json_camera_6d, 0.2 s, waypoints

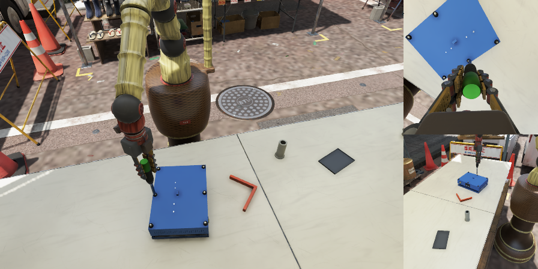R -196 128 879, 4 72 69, -51 61 -61, 30. Base. Camera 961, -4 -71 -70
{"arm": {"position": [-0.196, 0.128, 0.879], "rotation": [0.858, 0.332, -0.392, -0.512, 0.607, -0.607], "gripper": 0.030}, "base": [0.000, 0.000, 0.000]}

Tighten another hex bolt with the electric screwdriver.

{"arm": {"position": [-0.192, 0.151, 0.841], "rotation": [0.858, 0.330, -0.393, -0.512, 0.606, -0.608], "gripper": 0.000}, "base": [0.000, 0.000, 0.000]}
